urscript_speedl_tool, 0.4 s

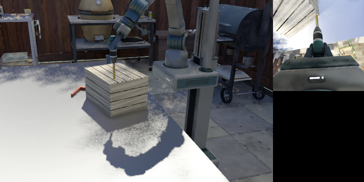R -110 289 1269, -57 82 -5, 7 -1 -100, 34. Base. Camera 662, 1 37 93, 100 -2 0

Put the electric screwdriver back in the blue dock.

speedl(in_tool([-0.009, -0.003, -0.013, 0.00, 0.00, 0.00]), a=5)
rq_move(255)
set_base([0.000, 0.000, 0.000])
